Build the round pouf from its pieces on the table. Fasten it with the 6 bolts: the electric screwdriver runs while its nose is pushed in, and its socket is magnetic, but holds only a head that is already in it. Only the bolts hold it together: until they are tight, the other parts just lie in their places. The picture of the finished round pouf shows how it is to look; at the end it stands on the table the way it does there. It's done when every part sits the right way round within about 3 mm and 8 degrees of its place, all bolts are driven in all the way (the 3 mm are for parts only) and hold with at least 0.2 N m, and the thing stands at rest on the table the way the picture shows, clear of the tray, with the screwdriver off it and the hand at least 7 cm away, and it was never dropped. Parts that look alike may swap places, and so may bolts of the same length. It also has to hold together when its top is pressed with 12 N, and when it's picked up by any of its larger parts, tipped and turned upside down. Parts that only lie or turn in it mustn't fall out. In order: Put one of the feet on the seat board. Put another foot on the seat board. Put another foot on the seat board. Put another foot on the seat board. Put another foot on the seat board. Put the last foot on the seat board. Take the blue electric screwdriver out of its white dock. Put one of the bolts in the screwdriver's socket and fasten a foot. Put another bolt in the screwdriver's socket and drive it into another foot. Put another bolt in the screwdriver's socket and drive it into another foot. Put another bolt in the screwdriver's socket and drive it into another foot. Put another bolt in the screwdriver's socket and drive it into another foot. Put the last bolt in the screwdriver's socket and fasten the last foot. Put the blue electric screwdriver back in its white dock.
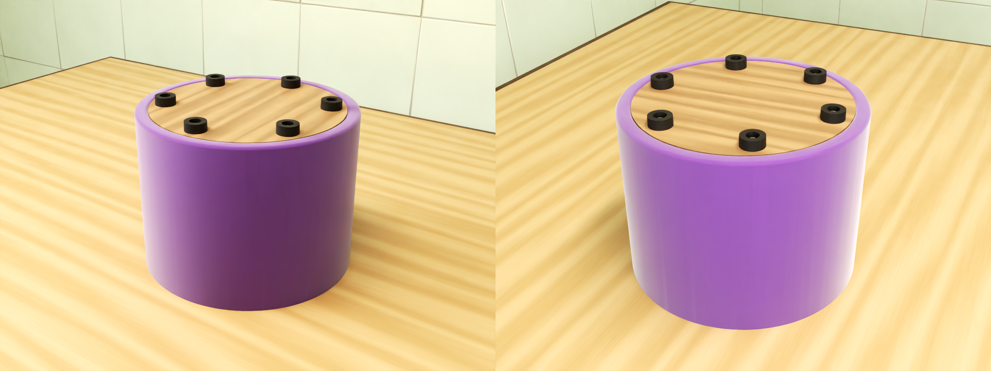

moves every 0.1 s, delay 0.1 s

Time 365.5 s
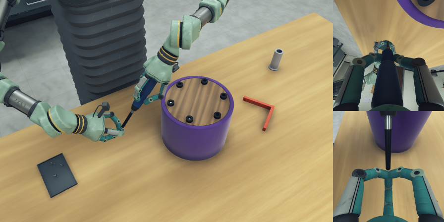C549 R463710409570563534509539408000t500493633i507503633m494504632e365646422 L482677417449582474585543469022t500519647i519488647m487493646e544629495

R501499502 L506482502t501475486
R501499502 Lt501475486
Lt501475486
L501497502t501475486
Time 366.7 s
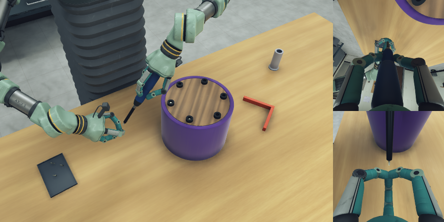C549 R463711409570563534509539408000t500494632i506503632m494504632e365647422 L484672417449582475585543469022t500519647i519488647m487493646e546626496

Lt501475486
Lt501475486
Lt501475486
Lt501475486
Lt501475486
Lt501475486
Lt501475486
Lt501475486
Lt501475486m526512481
Lt501475486
Lt501475486
Lt501475486
Lt501475486
Lt501475486
Lt501475486
Lt501475486
Lt501475486
Lt501475486
Lt501475486m526512482
Lt501475486
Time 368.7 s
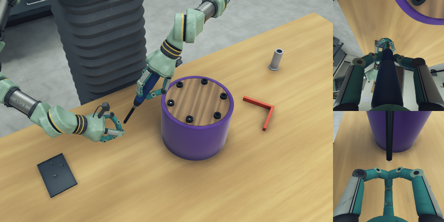C549 R463711409570563534509539408000t500494632i506503632m494504632e365647422 L484672417449582475585543469022t500519647i519488647m487493646e546626496

L501496502t501475486
L504493503t501475486
L508487505t501475486
L513478508500500498500t501475486
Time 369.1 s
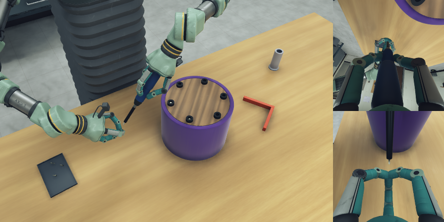C549 R463711409570563534509539408000t500494632i506503632m494504632e365647422 L485671417449582475585543469022t500519647i519488647m487493646e546626496

L517470512501500496500t501475486
R500499502 L521464517503500493500t501475486
R497499501501501502500 L525462521505500491500t501475486
R491501498502504505500 L526464524506500488500t501475486
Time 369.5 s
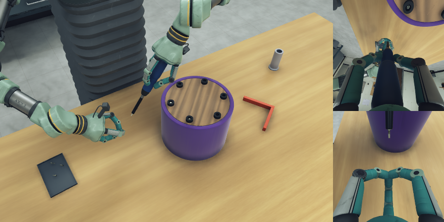C549 R463711409570563534509539408000t500494632i506503632m494504632e365647422 L490663421452584476586540470022t500519647i519488647m487493646e550619498

R482503494503507510500t500503498i496498497m503498498 L526469526507500486500t501475486
R472507490505511515500m504497498 L525474526507500485500t501475486
R463509486506516520500m504498498 L525478526508500485500t501475486
R457511482507519524500t500501499i498499498m502499499 L525483526508500485500t501475486
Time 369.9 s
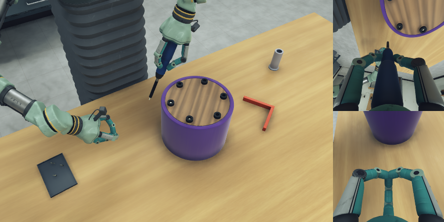C549 R456713406564571530495544410000t500494632i506503632m494504632e363644422 L501651430468593483593527473022t500519647i519488647m487493646e554605501

R454511480506522526500t500497500i501501499m499500500 L525487527507500485500t501475486
R454514480506523526500t500496500i503502500m497501500 L525491526507500485500t501475486
R453515480504525525500t500496500i503503500m497502500 L524494524507500486500t501475486
R452515480503526525500t500497500 L521499520506500488500t501475486
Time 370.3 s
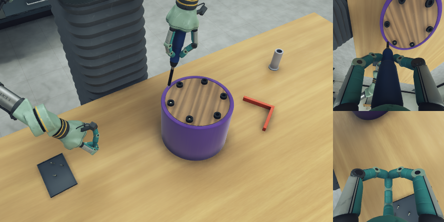C549 R439719398547586522458543420003t500490632i508504632m492505632e358637420 L510648439486599491596512475022t500519647i519488647m487493646e556594504

R451513479501527524500i502502500m498501500 L518504517505500490500t501475486
R452512479500527523500 L512509512503500493500t501475486m525512482
R452512479498527523500t500498500i502501500m498501500 L507511508502500495500t501475486
R451512479497527522500 L503511505t501475486
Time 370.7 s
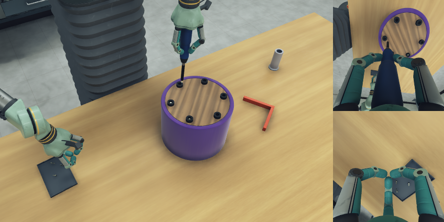C549 R421724390526596511425528440008t500488632i510506632m490506632e356632419 L516650444497600497597502475022t500519647i519488647m487493646e556590505

R453513481496526520500 L501507503t501475486
R460515484495523516500 L501503502t501475486
R471516488496517512500 Lt501475486
R482516493497511508500 Lt501475486i467523473
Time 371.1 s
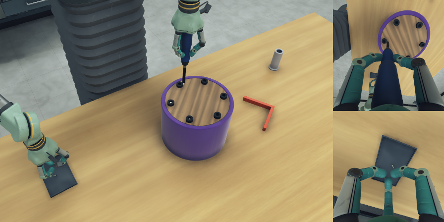C549 R405730383506600502406506466011t500486632i512507633m488507632e355631419 L517653444499600498597501475022t500519647i519488647m487493646e556591505

R490514497498506505500 Lt501475486
R496511500 Lt501475486
R499507502 Lt501475486
Lt501475486
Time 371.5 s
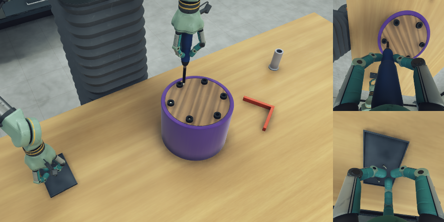C549 R401735381500600500404500473011t500486632i512507633m488507632e358634419 L517653445499600498597501475022t500519647i519488647m487493646e556591505

Lt501475486m525512483
Lt501475486
Lt501475486
Lt501475486
Lt501475486
Lt501475486
Lt501475486
Lt501475486
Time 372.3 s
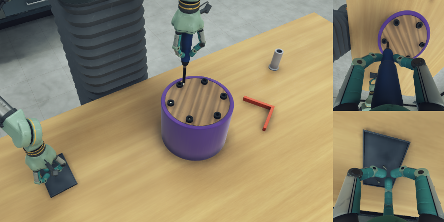C549 R401736381500600500404500473011t500486632i512507633m488507632e358635419 L517653445499600498597501475022t500519647i519488647m487493646e556591505

Lt501475486
Lt501475486
Lt501475486
Lt501475486
Lt501475486
Lt501475486
Lt501475486
Lt501475486
Lt501475486
Lt501475486
Lt501475486i468524473
Lt501475486
Lt501475486
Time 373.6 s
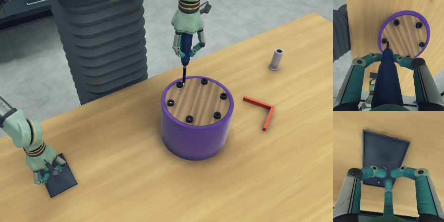C549 R401736381500600500404500473011t500486632i512507633m488507632e358635419 L517653445499600498597501475022t500519647i519488647m487493646e556591505

Lt501475486
Lt501475486
Lt501475486
L498498503t501475486
L495498505t501475486
L492500508t501475486
L491502510501500500500t501475486
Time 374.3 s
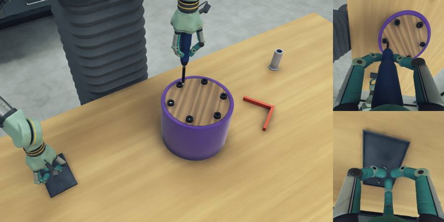C549 R401736381500600500404500473011t500486632i512507633m488507632e358635419 L516653445499600497597501475022t500519647i519488647m487493646e556591505

L493503509t501475486
L496504506t501475486
Lt501475486
Lt501475486
